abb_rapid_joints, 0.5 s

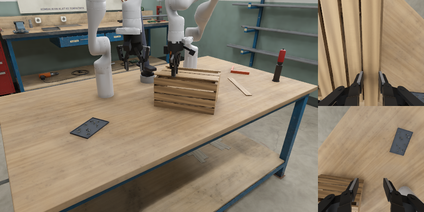R joints -2 10 -2 104 0 66 -45, 420 -331 261, 0 1 -100, -71 -71 0, 56. L joints 27 48 -51 70 36 77 68, 412 -103 197, 0 0 -100, 60 -80 0, 32. Camera 1245 -787 534, -73 52 -44, 58 82 0
T_ROB_R: MoveAbsJ [-2.1,10.2,-1.8,104.3,0.1,65.6,-44.7], vmax, fine, tool0;
T_ROB_R: g_MoveTo 55.7;
T_ROB_L: MoveAbsJ [26.9,48.1,-51.0,70.3,36.2,77.3,68.0], vmax, fine, tool0;
T_ROB_L: g_MoveTo 32.5;

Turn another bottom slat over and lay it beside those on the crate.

T_ROB_R: MoveAbsJ [-2.1,10.2,-1.8,104.3,0.1,65.6,-44.8], vmax, fine, tool0;
T_ROB_L: MoveAbsJ [26.8,48.5,-50.7,71.2,36.6,76.2,67.7], vmax, fine, tool0;
T_ROB_L: g_MoveTo 0.3;
